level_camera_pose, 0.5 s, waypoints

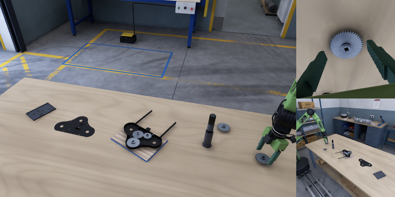R 564 892 766, -15 99 -2, 17 0 -99, 82. Base. Camera 923, 0 59 81, 100 0 0
R641723442485599498517500401082 B500500500

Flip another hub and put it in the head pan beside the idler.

R641723441479598496517499401082
